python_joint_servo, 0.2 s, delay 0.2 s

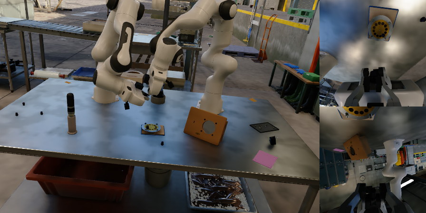R joints -96 -21 114 139 86 87 -140, 424 -52 960, -34 85 -40, -94 -31 14, 24. L joints 50 3 -5 133 25 39 -52, 423 -33 991, -10 -27 -96, 97 19 -15, 10. Camera 1668 50 1460, -91 -2 -40, -6 99 9
right.servo_j([-1.672, -0.375, 1.988, 2.424, 1.509, 1.527, -2.441])
right.gripper.move(0.024)
left.servo_j([0.870, 0.053, -0.093, 2.322, 0.433, 0.683, -0.907])
left.gripper.move(0.010)

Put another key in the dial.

right.servo_j([-1.680, -0.327, 1.917, 2.419, 1.434, 1.558, -2.391])
left.servo_j([0.853, 0.005, -0.102, 2.340, 0.510, 0.693, -0.903])
left.gripper.move(0.000)
